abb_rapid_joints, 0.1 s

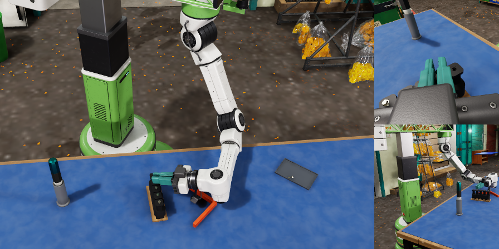R joints 19 34 69 74 -109 -87 91, 358 -466 111, -96 -16 -21, -16 99 0, 8. Torso joints 399. Base. Camera 751 -1339 1275, -23 69 -68, 93 36 5
MoveAbsJ [18.9,34.2,69.2,74.0,-109.5,-87.4,91.4], vmax, fine, tool0;
g_MoveTo 8.3;
Set_torso [398.7];
Set_base [0.0,0.0,0.0];

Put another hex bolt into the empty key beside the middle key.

MoveAbsJ [19.0,34.1,69.2,73.6,-109.4,-87.4,91.8], vmax, fine, tool0;
g_MoveTo 0.3;
Set_base [0.2,0.1,0.0];
